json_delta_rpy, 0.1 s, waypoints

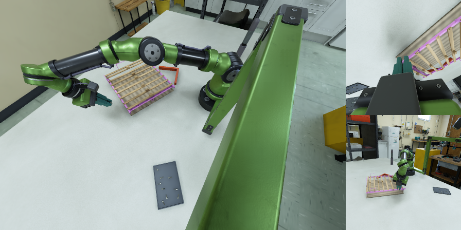R 411 331 100, -18 -34 -92, 57 -80 19, 6. Camera 12 444 528, 23 -41 -88, -87 -49 0

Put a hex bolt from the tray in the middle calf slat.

{"arm": {"position": {"x": 28.5, "y": -20.3, "z": 0.6}, "rotation": {"roll": 2.0, "pitch": 2.3, "yaw": 15.4}, "grip": 0.04}}
